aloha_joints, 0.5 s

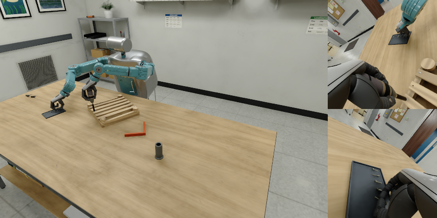R joints 104 30 -93 78 43 -83 106, 735 -244 -1, 19 3 -98, 65 -75 10, 0, tips 18 39 106, 20 51 108, 7 44 67. L joints 123 29 -87 75 95 -70 4, 673 115 164, -4 8 -100, -73 68 9, 25, tips 20 -27 123, 24 -68 124, 6 -67 124. Torso joints 105. Base. Camera 1487 1180 761, -75 -45 -49, -50 87 -2
[2.151, 0.504, -1.522, 1.309, 1.663, -1.227, 0.069, 0.26, 0.020, -0.027, 0.123, 0.024, -0.068, 0.124, 0.006, -0.067, 0.124, 1.823, 0.530, -1.630, 1.365, 0.746, -1.441, 1.842, 0.00, 0.018, 0.039, 0.106, 0.020, 0.051, 0.108, 0.007, 0.044, 0.067, 0.105, 0.000, 0.000, 0.000]

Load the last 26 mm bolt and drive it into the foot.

[2.153, 0.504, -1.521, 1.310, 1.664, -1.229, 0.071, 0.10, 0.020, -0.060, 0.110, 0.021, -0.052, 0.120, 0.005, -0.052, 0.117, 1.832, 0.536, -1.622, 1.375, 0.753, -1.455, 1.834, 0.00, 0.018, 0.042, 0.105, 0.019, 0.048, 0.105, 0.007, 0.045, 0.063, 0.105, 0.000, 0.000, 0.000]
